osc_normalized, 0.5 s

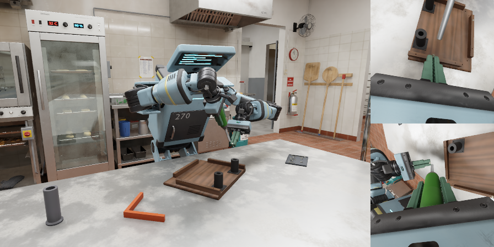R 548 -91 257, -32 56 -77, 45 -63 -64, 34. L 481 30 119, 36 -62 -70, -86 -51 1, 2. Base. Camera 1323 -665 421, -87 45 -19, 46 89 -1

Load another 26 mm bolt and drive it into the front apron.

[0.000, 0.000, 0.000, 0.000, 0.000, 0.000, 0.57, 0.014, -0.075, 0.006, -0.009, -0.016, -0.025, 0.93, 0.000, 0.000, 0.000]
